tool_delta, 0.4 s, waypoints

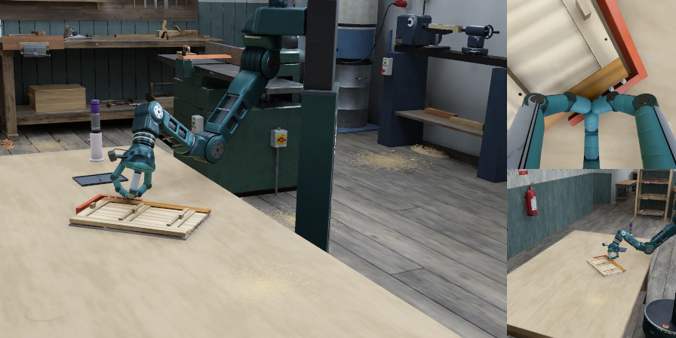R -332 571 1797, -30 96 -3, -24 -5 97, 2, tips 0 -10 135, 7 4 135, -8 5 134. Base. Camera 593, 1 26 97, 100 -3 0

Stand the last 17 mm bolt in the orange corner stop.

R500500500500500500502t500499500i501501500m499501500
